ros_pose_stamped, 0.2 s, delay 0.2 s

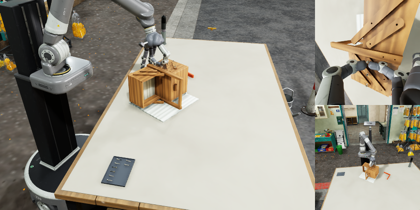R 522 291 201, 41 -11 -91, -88 22 -42, 3, tips 0 -15 158, 30 122 159, 0 12 160, -30 123 159. Base. Camera 1168 -934 855, -40 73 -55, 88 48 0
pose: {position: {x: 0.5221, y: 0.2907, z: 0.2011}, orientation: {x: -0.598, y: 0.771, z: -0.172, w: 0.133}}
gripper: {position: 0.0035}
thumb: {thumb_x: 0.0000, thumb_y: -0.0145, thumb_z: 0.1579}
index: {index_x: 0.0303, index_y: 0.1221, index_z: 0.1590}
middle: {middle_x: 0.0000, middle_y: 0.0123, middle_z: 0.1595}
ring: {ring_x: -0.0303, ring_y: 0.1229, ring_z: 0.1586}
base: {forward: 0.0000, left: 0.0000, turn_left: 0.000}

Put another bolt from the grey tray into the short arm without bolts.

gripper: {position: 0.0058}
thumb: {thumb_x: 0.0000, thumb_y: -0.0165, thumb_z: 0.1579}
index: {index_x: 0.0303, index_y: 0.1240, index_z: 0.1574}
middle: {middle_x: 0.0000, middle_y: 0.0144, middle_z: 0.1605}
ring: {ring_x: -0.0303, ring_y: 0.1255, ring_z: 0.1560}
